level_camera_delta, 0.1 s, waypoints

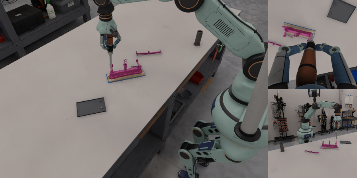R -130 584 852, -2 100 2, -100 -2 -1, 22, tips 0 -26 145, 14 6 143, -14 7 143. Base. Camera 836, 0 73 69, 100 1 0

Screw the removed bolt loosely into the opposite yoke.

R500500501499533501486t500531482i477481481m521482482 B500500500
